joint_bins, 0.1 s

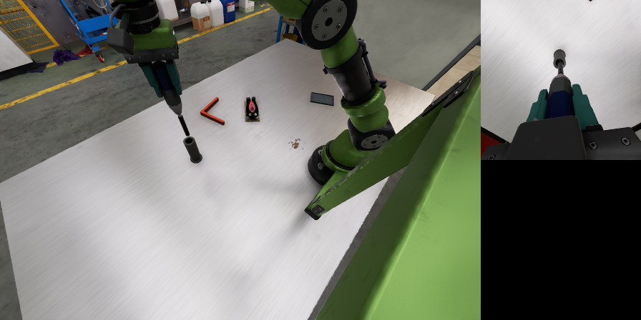R joints -36 39 7 42 -47 123 31, 399 328 300, 0 0 -100, -53 -85 0, 34. Camera 29 451 532, 38 -38 -84, -70 -71 0

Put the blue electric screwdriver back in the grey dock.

127 129 128 127 127 129 129 1
